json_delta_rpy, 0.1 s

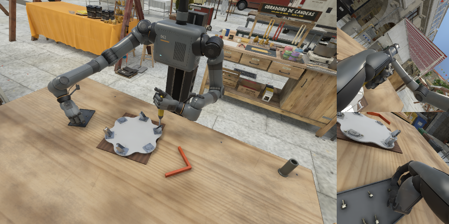R 628 -291 11, -12 9 -99, 43 90 3, 3, tips 17 33 107, 25 60 108, 6 44 75, -13 40 66. L 403 58 230, -37 -92 13, -93 35 -15, 0, tips 70 -93 79, 24 -38 71, 6 -37 70, -13 -33 66. Camera 1036 405 690, -72 -30 -63, -46 88 11

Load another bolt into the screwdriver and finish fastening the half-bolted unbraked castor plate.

{"right": {"position": {"x": 0.0, "y": -0.1, "z": -0.6}}}
